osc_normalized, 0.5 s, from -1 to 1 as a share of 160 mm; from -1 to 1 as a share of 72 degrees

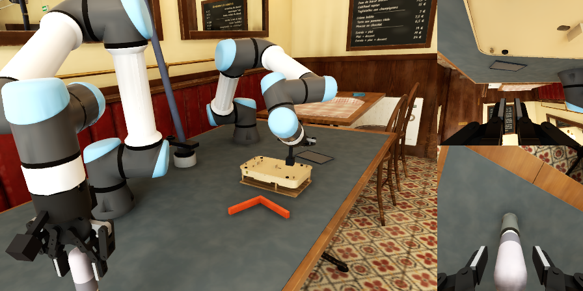R 476 -722 933, -1 1 -100, -89 -45 1, 61. L 515 65 917, -18 85 -49, -98 -18 4, 11. Camera 914 -886 1257, -59 74 -32, 79 61 -6

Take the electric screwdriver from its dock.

[0.004, 0.002, -0.001, 0.003, 0.000, 0.000, 0.45, -0.114, 0.620, 0.259, -0.189, -0.027, 0.210, 0.74]
